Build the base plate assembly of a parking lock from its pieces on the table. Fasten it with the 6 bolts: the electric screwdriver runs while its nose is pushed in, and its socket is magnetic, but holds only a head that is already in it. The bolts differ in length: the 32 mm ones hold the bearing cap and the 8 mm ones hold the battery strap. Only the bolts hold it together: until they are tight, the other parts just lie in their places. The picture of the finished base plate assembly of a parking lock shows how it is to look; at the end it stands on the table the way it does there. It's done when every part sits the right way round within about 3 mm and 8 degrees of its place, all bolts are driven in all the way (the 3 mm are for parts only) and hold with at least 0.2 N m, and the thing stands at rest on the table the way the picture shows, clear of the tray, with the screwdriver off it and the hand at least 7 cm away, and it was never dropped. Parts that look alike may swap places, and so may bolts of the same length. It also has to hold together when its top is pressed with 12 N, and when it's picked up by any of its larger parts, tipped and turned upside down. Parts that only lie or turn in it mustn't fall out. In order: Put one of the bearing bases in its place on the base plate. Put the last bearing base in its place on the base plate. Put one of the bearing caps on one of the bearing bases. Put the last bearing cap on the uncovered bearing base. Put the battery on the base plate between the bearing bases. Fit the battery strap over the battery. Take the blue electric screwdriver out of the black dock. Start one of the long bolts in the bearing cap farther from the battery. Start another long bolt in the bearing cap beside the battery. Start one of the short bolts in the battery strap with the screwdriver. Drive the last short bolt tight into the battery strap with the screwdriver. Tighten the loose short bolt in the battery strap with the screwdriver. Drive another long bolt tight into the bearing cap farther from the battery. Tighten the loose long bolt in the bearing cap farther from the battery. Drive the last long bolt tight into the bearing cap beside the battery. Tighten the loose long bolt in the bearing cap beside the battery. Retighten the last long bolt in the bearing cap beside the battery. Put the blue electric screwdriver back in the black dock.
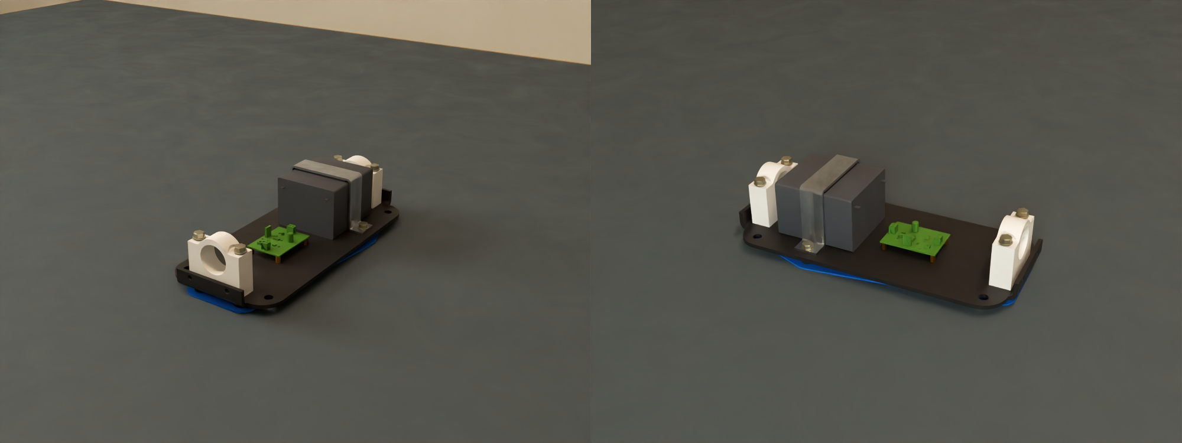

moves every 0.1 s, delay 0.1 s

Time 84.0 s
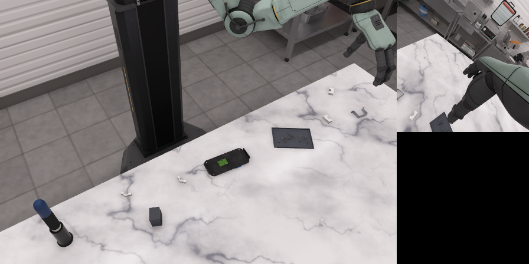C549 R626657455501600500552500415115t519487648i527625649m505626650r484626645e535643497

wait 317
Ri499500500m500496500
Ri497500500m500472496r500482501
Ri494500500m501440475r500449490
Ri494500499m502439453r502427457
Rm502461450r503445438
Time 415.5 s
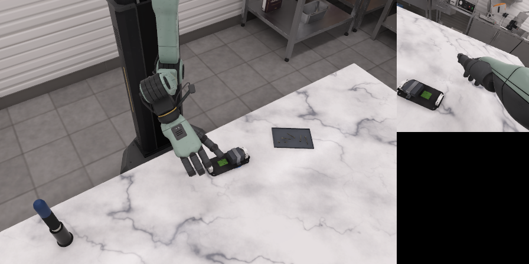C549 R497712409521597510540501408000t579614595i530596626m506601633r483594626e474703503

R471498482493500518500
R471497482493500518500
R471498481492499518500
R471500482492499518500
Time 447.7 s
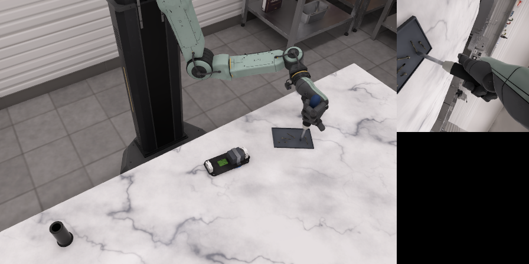C549 R589710439457534416589502455000t578615595i528540588m507538572r486538565e503699510

R505500508500489500500
R506500507500489500500
R506500506500489500500i500500495
R504500505501491500500
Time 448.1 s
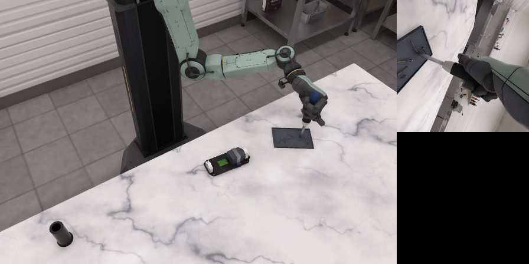C549 R592710442471533410595502470000t578615595i528540588m507538572r486538565e497701511

R502500504501494499500
R501500502500496499500r499503496
R501500501500498500500
hold
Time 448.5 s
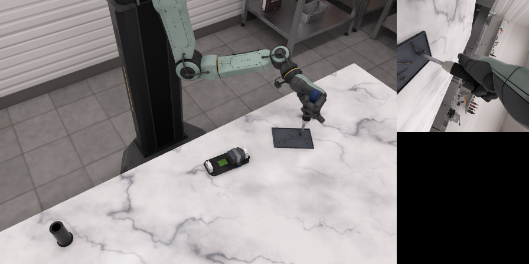C549 R593710443479534408598501478000t578615595i528539588m507538572r486538565e492702512

hold
R500499500
R500497500
R500494500
R500491500
hold
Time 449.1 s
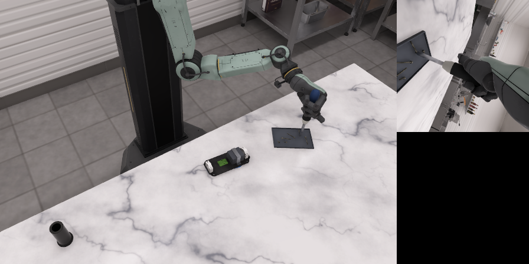C549 R594709443479534408598502478000t578615595i528539588m507538572r486538565e493702512

R499497500i500500495
hold
hold
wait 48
R499497496504499499500
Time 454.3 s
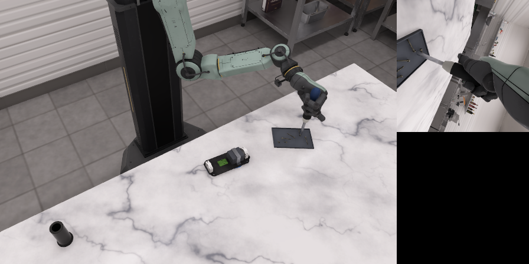C549 R593707443479533408598502478000t578615595i528539588m507538572r486538565e493702512

R499495491508497497500
R497498485512495496500
R496504481515493495500
R496508480516492494500
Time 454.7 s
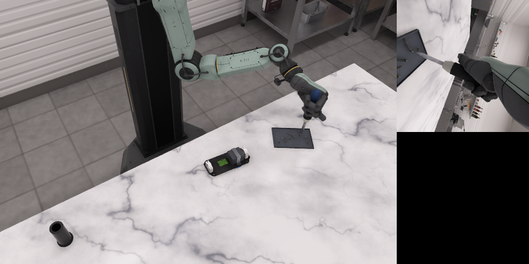C549 R593707440484543411598501483000t578615595i528539588m507538572r486538565e492702510

R497510481516492493500
R499511481517493493500r499503496
R500511481517493494500
R501513482517492494500
